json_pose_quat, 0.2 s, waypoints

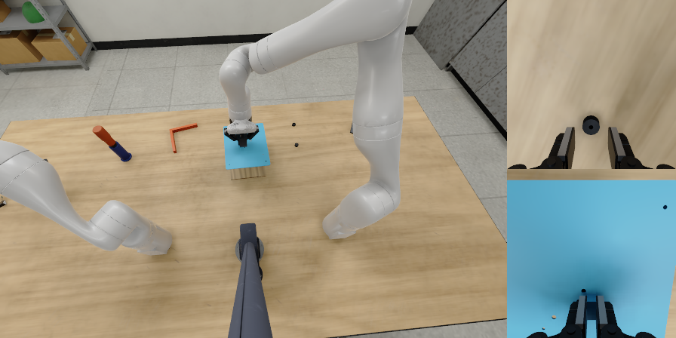R 383 -2 148, 0 0 -100, -3 100 0, 7. L 309 800 49, 0 0 -100, -91 -41 0, 30. Camera -96 -5 807, 47 -4 -88, -8 -100 0
{"right": {"position": [0.383, -0.002, 0.148], "rotation": [0.001, 0.016, -1.000, 0.000], "gripper": 0.007}, "left": {"position": [0.309, 0.800, 0.049], "rotation": [0.002, 0.838, -0.545, 0.000], "gripper": 0.030}}

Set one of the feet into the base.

{"right": {"position": [0.382, -0.002, 0.142], "rotation": [0.002, 0.016, -1.000, 0.002], "gripper": 0.000}}
